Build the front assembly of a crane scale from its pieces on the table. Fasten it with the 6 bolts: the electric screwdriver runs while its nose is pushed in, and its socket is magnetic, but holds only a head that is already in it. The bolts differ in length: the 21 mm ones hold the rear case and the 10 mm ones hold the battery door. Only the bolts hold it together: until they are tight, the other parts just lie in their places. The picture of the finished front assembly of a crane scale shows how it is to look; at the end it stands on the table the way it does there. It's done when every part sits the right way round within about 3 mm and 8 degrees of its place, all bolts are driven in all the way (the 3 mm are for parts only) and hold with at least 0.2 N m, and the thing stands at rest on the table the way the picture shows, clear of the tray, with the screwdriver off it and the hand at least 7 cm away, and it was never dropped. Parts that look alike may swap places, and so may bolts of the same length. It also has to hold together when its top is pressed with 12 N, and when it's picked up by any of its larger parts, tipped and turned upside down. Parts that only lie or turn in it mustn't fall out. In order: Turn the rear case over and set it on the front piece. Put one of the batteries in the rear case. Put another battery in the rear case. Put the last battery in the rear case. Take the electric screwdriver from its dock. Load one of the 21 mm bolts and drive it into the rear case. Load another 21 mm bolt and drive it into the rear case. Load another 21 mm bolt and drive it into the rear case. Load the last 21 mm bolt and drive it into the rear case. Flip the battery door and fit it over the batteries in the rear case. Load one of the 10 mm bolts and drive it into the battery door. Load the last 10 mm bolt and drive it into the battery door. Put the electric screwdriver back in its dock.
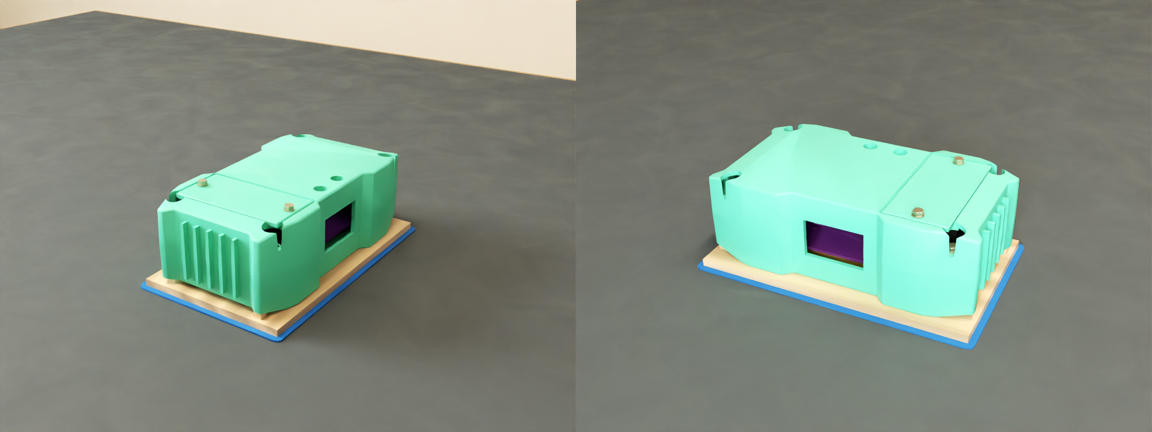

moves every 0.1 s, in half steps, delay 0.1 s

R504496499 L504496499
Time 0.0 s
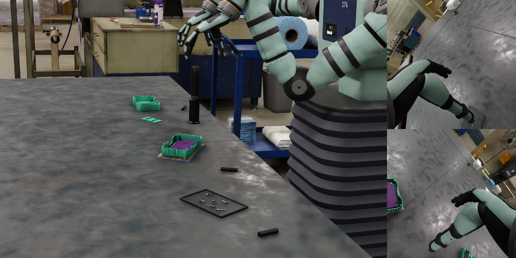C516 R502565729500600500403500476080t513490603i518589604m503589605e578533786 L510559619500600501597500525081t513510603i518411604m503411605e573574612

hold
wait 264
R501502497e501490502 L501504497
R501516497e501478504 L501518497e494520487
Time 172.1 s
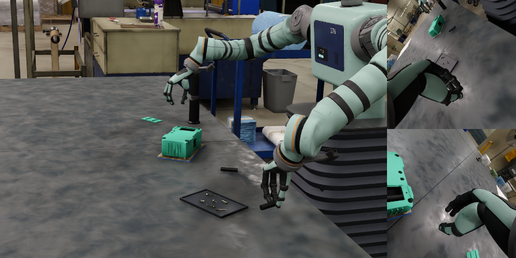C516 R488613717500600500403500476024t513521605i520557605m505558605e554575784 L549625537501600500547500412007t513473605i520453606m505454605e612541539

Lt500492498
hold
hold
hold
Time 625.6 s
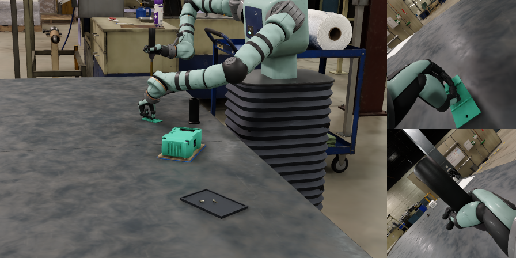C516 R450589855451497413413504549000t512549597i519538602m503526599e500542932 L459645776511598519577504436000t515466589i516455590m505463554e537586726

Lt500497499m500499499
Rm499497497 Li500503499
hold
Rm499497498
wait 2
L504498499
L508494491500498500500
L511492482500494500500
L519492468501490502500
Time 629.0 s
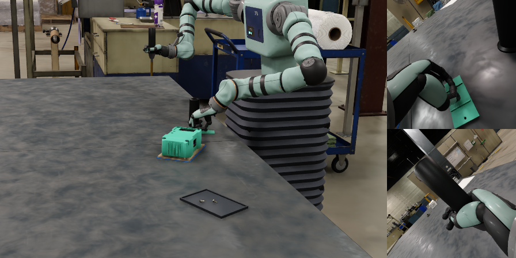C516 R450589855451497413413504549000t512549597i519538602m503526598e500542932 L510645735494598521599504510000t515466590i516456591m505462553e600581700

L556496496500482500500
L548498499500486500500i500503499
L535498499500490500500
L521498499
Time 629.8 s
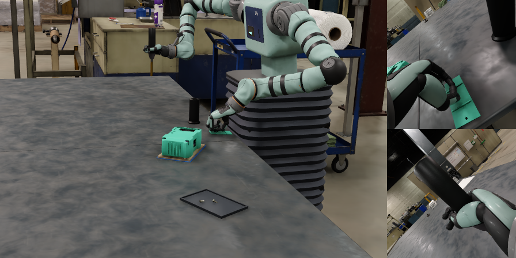C516 R450589855451497413413504549000t512549597i519538602m503526598e500542932 L523644734491597520597504525000t515466590i516456591m505462553e615581704

hold
hold
hold
hold
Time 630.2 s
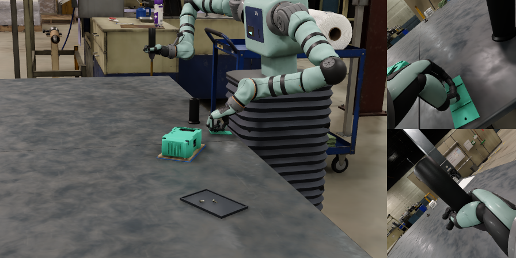C516 R450589855451497413413504549000t512549597i519538602m503526598e500542932 L523644734491597520597504525000t515466590i516456591m505462553e615580704

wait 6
Lt501496498
hold
L507498502
L516498505i501504498
L521496506
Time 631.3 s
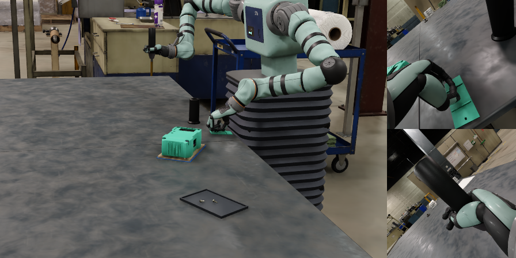C516 R450589855451497413413504549000t512549597i519538602m503526598e500542932 L524644735491597520597504525000t515466590i516456591m505462553e616580704

L523496505
L523498505
L521498506
L518500505
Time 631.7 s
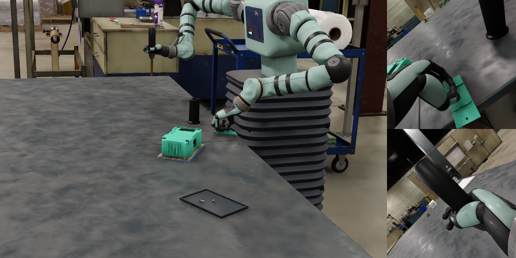C516 R450589855451497413413504549000t512549597i519538602m503526598e500542932 L529644736491597520597504525000t515466590i517456591m505462553e620579705

L516500503
L511500503
Li500503498
Lt500498499i500501499
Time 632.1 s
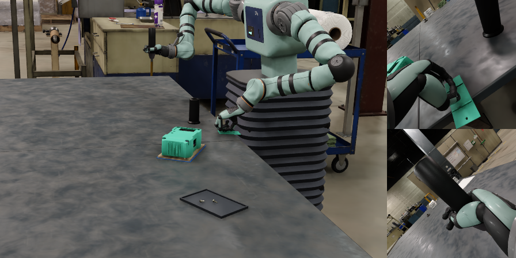C516 R450589855451497413413504549000t512549597i519538602m503526598e500542932 L531645736491597520597504525000t515466590i517456591m505462553e622578706

Lt500501500i500499500
hold
Lt500503500i500498500
Lt500504500i500495500m500501503
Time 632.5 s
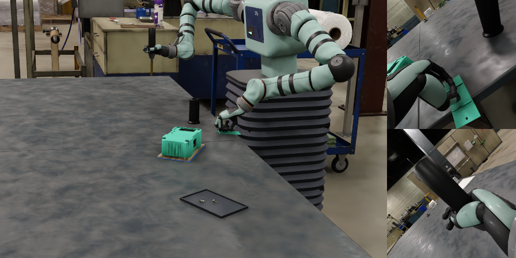C516 R450589855451497413413504549000t512549597i519538602m503526598e500542932 L531645736491597520597504525000t515467590i516455591m505462553e622579706

Li499495500m500500505
Lm500500505
Lt500502501i499498501m500500505
Lt499504501i499497501m500501504
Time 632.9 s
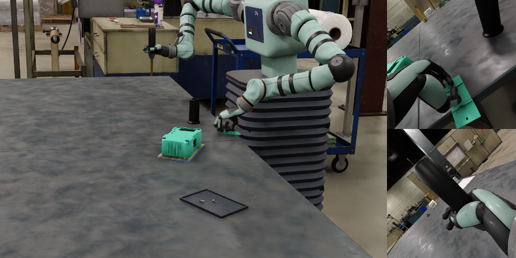C516 R450589855451497413413504549000t512549597i519538602m503526598e500542932 L531645736491597520597504525001t515470590i516450591m505462558e622578706

Lm500500502
Lm500500502
L503496501
L504488501
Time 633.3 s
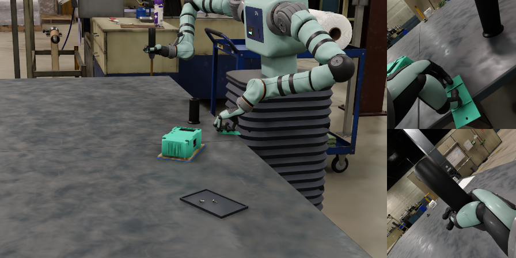C516 R450589855451497413413504549000t512549597i519538602m503526598e500542932 L531645736491597520597504525006t514474591i515448592m505463561e622578706

L506480498
L509476489
L512474479
L516472472
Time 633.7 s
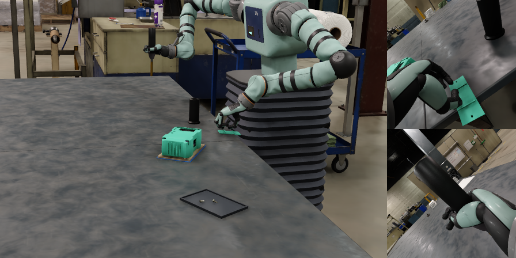C516 R450589855451497413413504549000t512549597i519538602m503526598e500542932 L533641735491598520597504525006t514474591i515448592m505463562e623575705

L520474470
L518478473
L515482476
L510488486
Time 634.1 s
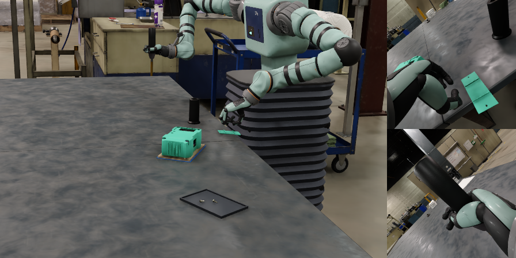C516 R450589855451497413413504549000t512549597i519538602m503526598e500542932 L536636729491597521597504525006t514474591i515448592m505463562e625564701

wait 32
Rm500498498
hold
Rt501513493
Rm499499500
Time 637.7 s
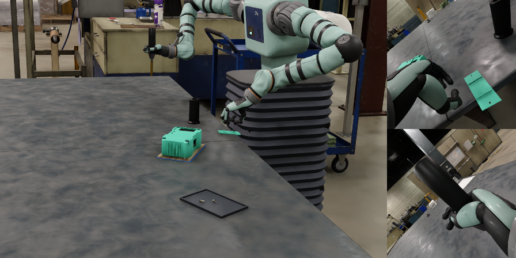C516 R450589855451497413413504549000t512549597i519538602m503527599e500542932 L537635727491597520597504525006t514474591i515448592m505463562e626561701

hold
Rt501513492m499498499
Rm499497497
hold
Rm500497498
Rm500498499
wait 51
Ri496486492
hold
hold
Ri496486492
hold
hold
hold
hold
hold
hold
hold
hold
hold
hold
hold
hold
hold
hold
hold
hold
hold
hold
hold
Ri496487493
hold
hold
hold
hold
hold
hold
hold
hold
hold
hold
hold
hold
hold
hold
hold
hold
hold
Rt502512493
hold
hold
hold
hold
hold
hold
hold
hold
hold
hold
hold
hold
hold
hold
hold
hold
hold
hold
hold
hold
hold
hold
hold
hold
hold
hold
hold
hold
hold
hold
hold
Lm500500501
Lt500504505i499495506m500500506
Lt500515512i500483513m499494523
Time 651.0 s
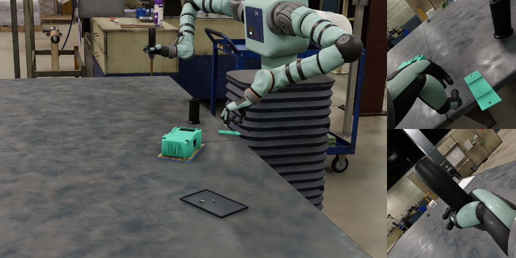C516 R450589855451497413413504549000t512550597i519538603m503526598e500542932 L537635727491597520597504525006t514474591i515447592m505463562e626561701

Lt501527513i502471512m499472538
Lt500530507i504472505m499454535
Lt498521501i504485500m501457519
Lt498511498i504493498m501472504
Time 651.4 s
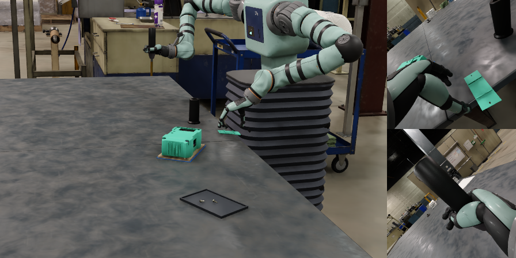C516 R450589855451497413413504549000t512550597i519538603m503526598e500542932 L537635727491597520597504525069t515503605i517415606m504430605e626561701

hold
Lm501495499
hold
hold
hold
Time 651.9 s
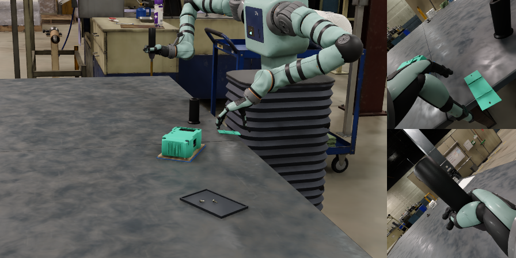C516 R450589855451497413413504549000t512550597i519538603m503526598e500542932 L537635727491597520597504525081t513510603i520415606m506411605e626561701

hold
B495500500
B484500499
B471500499
Ri496486492 B458500499
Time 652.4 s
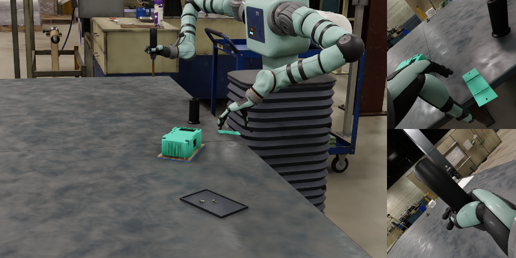C516 R453589856451498413413504549000t512550597i519538603m503526598e503542933 L540636728492597521597503525081t513510603i520415606m506411605e629561702

B448500499
B443500498
B441500498
Ri496486491 B442499498
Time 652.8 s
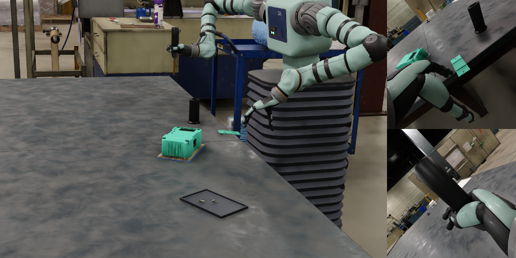C516 R478588863451497413413504549000t512550597i518538602m503526598e524542940 L564635735491597520597504524081t513510603i520415605m506411605e649561707

B448499498
Ri496487492 B457500499
Ri496488493 B468500499
Ri496489494 B482500499
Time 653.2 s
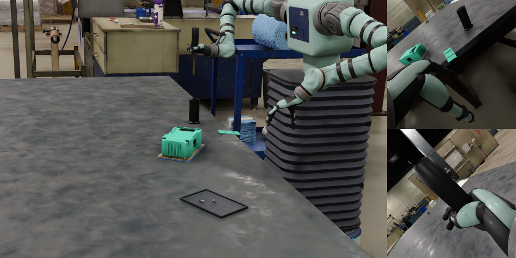C516 R498588869450497413413504550000t512550597i518536601m503526598e546542946 L584635741491597520597504524081t513510603i520414605m506411605e670561713

hold
Ri496489494
Rt501512493i496490494
hold
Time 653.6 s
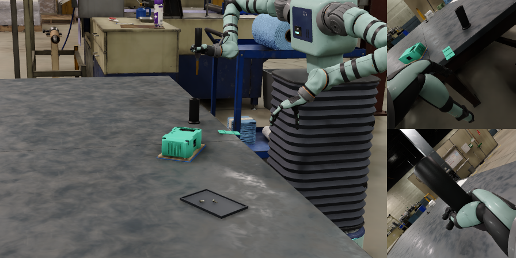C516 R499589870450497413413504550000t513550597i519537602m503526598e551542947 L585635742491597521597504524081t513510603i520414605m506411605e674562714

Ri496489494 L507494502
hold
Rm499497498
hold
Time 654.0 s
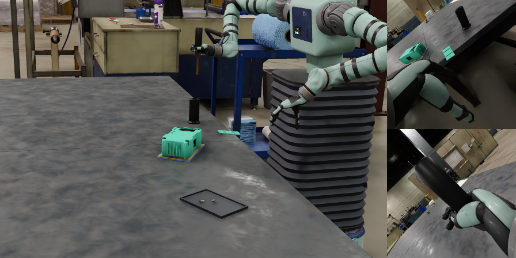C516 R500588870450497413413504550000t512550597i519538602m503526598e551542947 L586635742491597520597504524081t513510603i520414605m506411605e674561714

hold
hold
hold
hold
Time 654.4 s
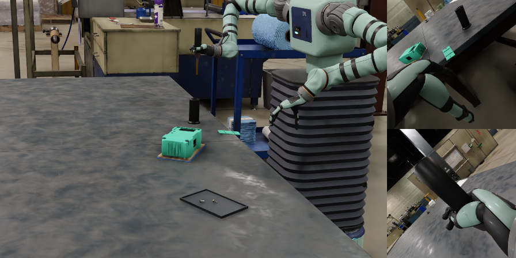C516 R500589870450497413413504550000t512550597i519538602m503526598e551542947 L585635742491597521597504524081t513510603i520414605m506411605e674561714

hold
hold
L500498500498502501500t500499500i500498499m500501500
L496496501491510499500
L493496504484518495500t500497501i500501500m500503500
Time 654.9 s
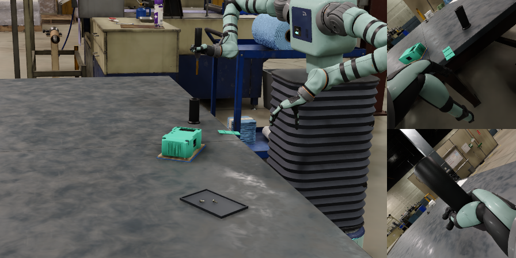C516 R500589870450497413413504550000t512550597i519538602m503526598e551542947 L585635742491598520597504523081t513510603i520414605m506411605e674561714

L488496508476528491500m500503500
L484494509469536489500t500496501i501500499m500503500
L482494508465538488500t500493501i501497499
L484494508465538488500t500485502i500501500m500506501
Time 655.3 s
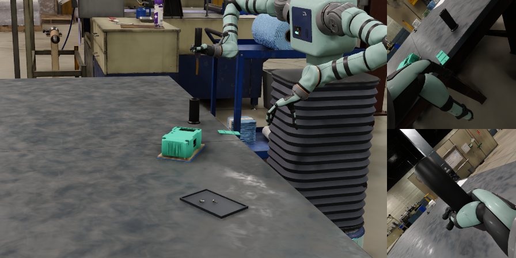C516 R500589870450497413413504550000t512550597i519538602m503526598e551542947 L583635742499600503600500502078t513507604i520418607m506414605e665559710

L484494509467538490500t501472500i499508501m500513500
L484494509467540490500t501471499i499510501m500514500
L484496508465540488500t502466492i499515499m499518498
L484496508465538488500i500513497m499515497
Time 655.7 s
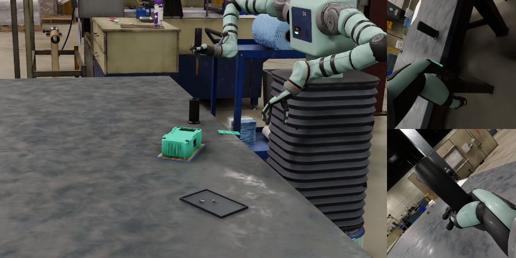C516 R500589870450497413413504550000t512550597i519538602m503526598e551542947 L579634743504597476596489474042t514481605i519429608m506426605e654561707

L484496509467538490500t500496498i500505497m500506499
L484496509467538490500t499512503i501501498m500503501
L484496509465538490500t498525505i501494499m501495502
L486498509465538488500t499518503i501498500m500499501
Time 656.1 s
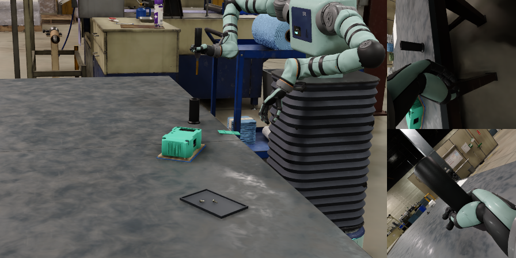C516 R500589870450497413413504550000t512550597i519538602m503526598e551542947 L574634744501587450583471453015t514467601i519439606m505438604e645567707

L485498507465538488500t499516501i501493500m500494500
L485498507465538490500t500505500i501499500m500499500
L485498507467538490500t500505500i500497500m500497500
L487498506467538488500t500500501i500501500m500501500
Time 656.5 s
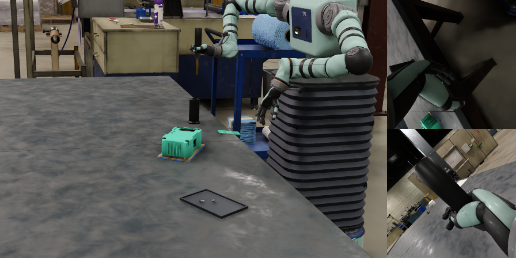C516 R500589870450497413413504550000t512550597i519538602m503526598e551542947 L570633745490570430564451441041t513487604i520434605m505434605e636573709

L487498504465538488500t500499500
L487498504465538490500t500497500i500503500m500503500
L487498506465538490500t500494499m500502500
L487498504465538490500t501486498i499507499m500506499
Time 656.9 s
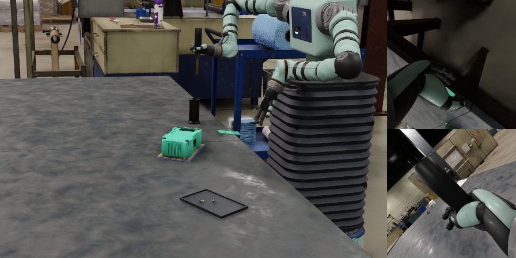C516 R500589870450497413413504550000t512550597i519538602m503526598e551542947 L566633746472552419541430441039t513486605i520435605m505435605e629577711

L487498504467538488500t502474493i499513498m500512497
L489498504467538488500t502475492i499514497m500513496
L489500504467538490500t499509502i501497501m500498502
L486498502465538490500m500493503
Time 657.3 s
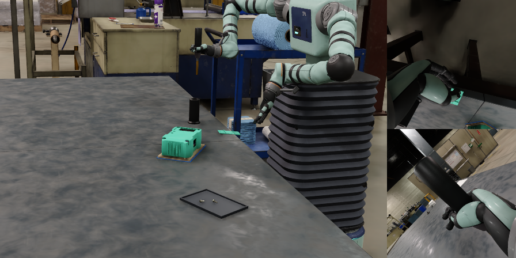C516 R500589870450497413413504550000t512550597i519538602m503526598e551542947 L562633747452533419518413454004t514464599i519447604m505446602e624579713

L485498501465538490500
L487500500465538490500i500498500
L485506499467538488500
L482514497469536489500t500500501i500501500m500501500
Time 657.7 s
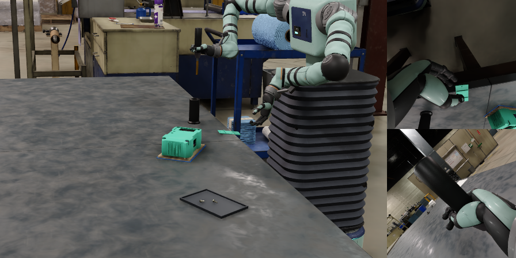C516 R500589870450497413413504550000t512550597i519538602m503526598e551542947 L558632747431517430500403476029t513481604i520440605m505440605e620579714

L483530493479524494500t500499500
L486542490489512497500i500499500m501500500
L491540490495506497500i500501500m500501500
L494532496e487506506
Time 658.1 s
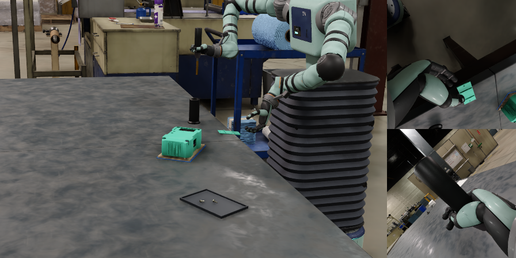C516 R500589870450497413413504550000t512550597i519538602m503526598e551542947 L554639746419510442492401494028t513481605i520440605m505440605e616580715

L499516498
hold
hold
hold
L502498499
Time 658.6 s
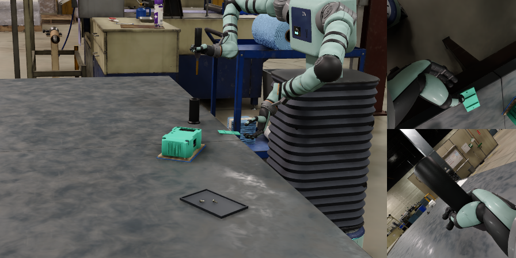C516 R500589870450497413413504550000t512550597i519538602m503526598e551542947 L553644746419511443491401494027t513480604i520441605m505441605e615580716

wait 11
Rm499497497
hold
Rm499497498 L499498498
L491498490
L482498485
L480498483
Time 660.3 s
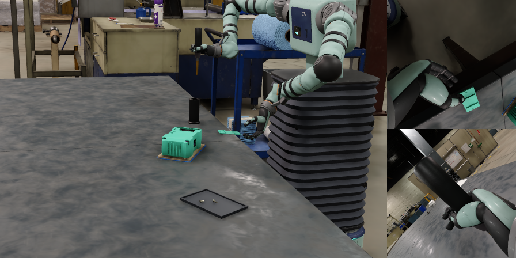C516 R500589870450497413413504550000t512550597i519538602m503526598e551542947 L551644745419511443491401494027t513480604i520441605m505441605e614580716

L482498483
L483498487501502502500
L486498490
L488500489500500500500
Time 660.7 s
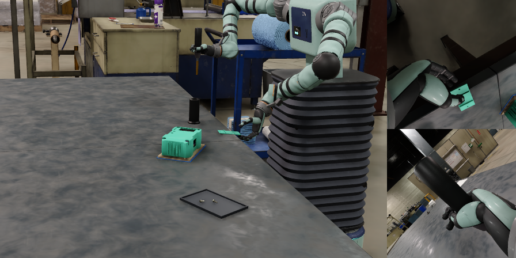C516 R500589870450497413413504550000t512550597i519538602m503526598e551542947 L547644741418510443491401494027t513480604i520441605m505441605e613578715

L489500491
L494498496
hold
hold
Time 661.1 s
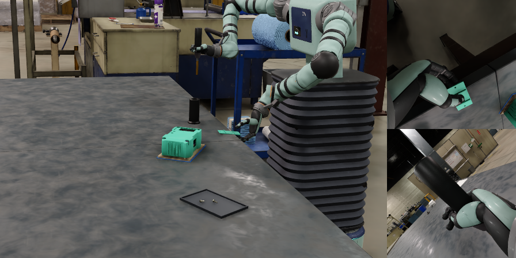C516 R500589870450497413413504550000t512550597i519538602m503526598e551542947 L544645740419510443491401494027t513480604i520441605m505441605e612577715

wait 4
Lt500498500i500502500m500502500
Lt500495500i500505500m500505500
Li500505500
Lt500496500i500505500m500505500
Lt500496500i500505500m500505500
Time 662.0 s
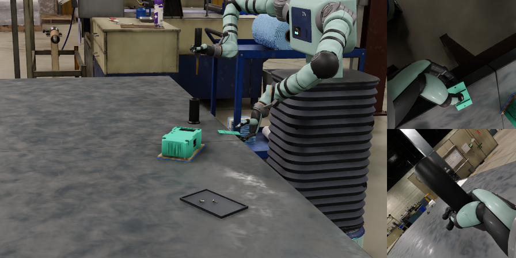C516 R500589870450497413413504550000t512550597i519538602m503526598e551542947 L544645740419510443491401494019t513477604i520445605m505445605e612577715

Lt500496500i500505500m500505500
Lt500496500i500506500m500505500
Lt500496500i500506500m500505500
Lt500496500i500506500m500505500
